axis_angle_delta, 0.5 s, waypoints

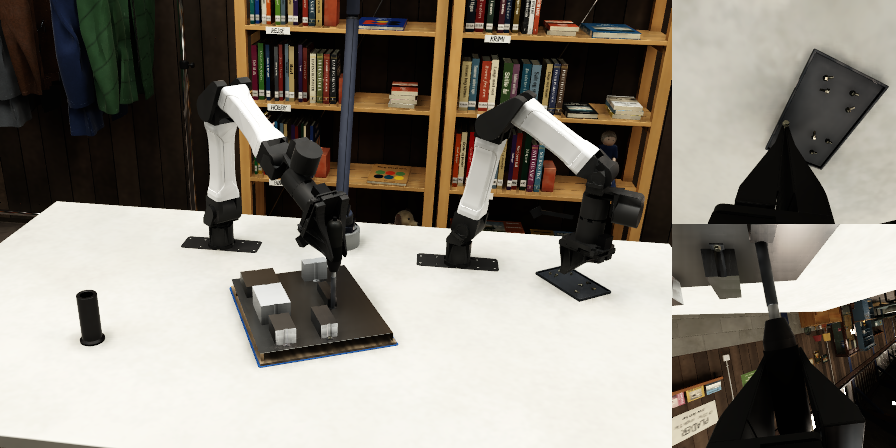R 383 39 156, 63 65 -43, -72 69 0, 33. L 161 536 53, 3 -3 -100, -72 69 -4, 1. Camera 1689 209 791, -91 -12 -40, -14 99 2

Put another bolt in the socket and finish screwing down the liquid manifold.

right position: 0.3 0.1 3.2; rotation: 0.79 0.33 0.51 0.4; gripper: 2.3
left position: 13.0 -10.6 1.2; rotation: -0.84 -0.53 -0.11 13.2; gripper: 0.0
